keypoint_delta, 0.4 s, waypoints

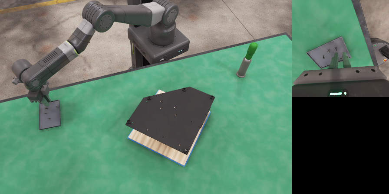R -466 1016 696, 11 99 0, 12 -1 99, 14. Camera 1057, 0 81 58, 100 0 0

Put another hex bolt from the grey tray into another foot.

R500504501500499499500500499
